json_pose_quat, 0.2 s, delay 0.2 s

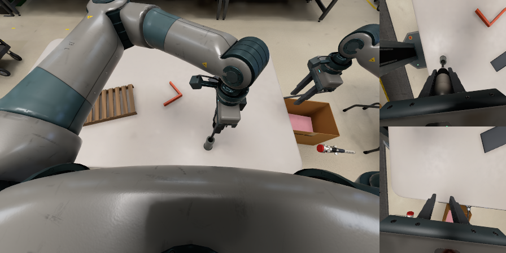R 509 -475 199, 0 1 -100, 100 -3 0, 44. L 328 -92 273, 0 1 -100, 100 -3 0, 36. Base. Camera 116 -2 714, 42 1 -91, 2 -100 0
{"right": {"position": [0.509, -0.475, 0.199], "rotation": [0.003, -0.718, -0.696, -0.002], "gripper": 0.044}, "left": {"position": [0.328, -0.092, 0.273], "rotation": [0.002, -0.717, -0.697, -0.002], "gripper": 0.036}, "base": [0.000, 0.000, 0.000]}

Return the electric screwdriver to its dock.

{"left": {"position": [0.329, -0.096, 0.258], "rotation": [-0.003, -0.713, -0.701, -0.001], "gripper": 0.000}}
